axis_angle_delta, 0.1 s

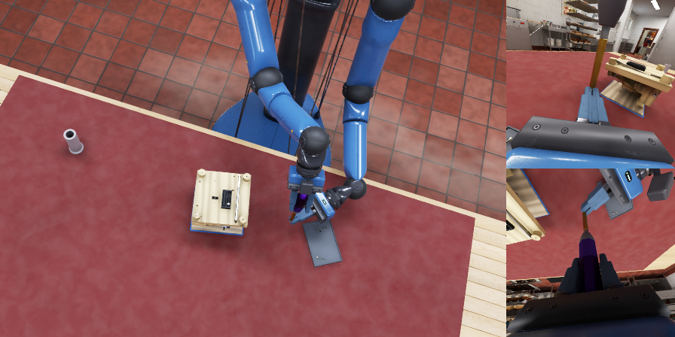R 612 147 267, 49 10 -87, -20 98 0, 34. L 594 152 100, 70 -71 -12, -71 -70 0, 1. Base. Camera 1170 51 1660, -41 -4 -91, -29 95 9

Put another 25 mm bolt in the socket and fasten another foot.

right position: 0.0 -0.1 0.1; rotation: 0.00 0.00 -1.00 9.5; gripper: 2.4
left position: 0.0 0.0 0.1; gripper: 0.0
base: 0.0 0.0 0.0
